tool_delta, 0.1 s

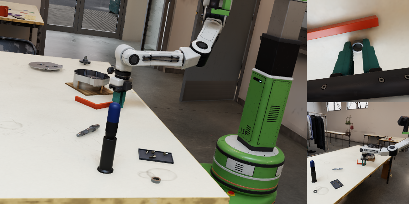R -64 533 1763, 0 100 0, 62 0 78, 21. Base. Camera 553, 5 27 96, 99 -17 0

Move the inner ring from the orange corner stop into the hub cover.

R500501495500500500496
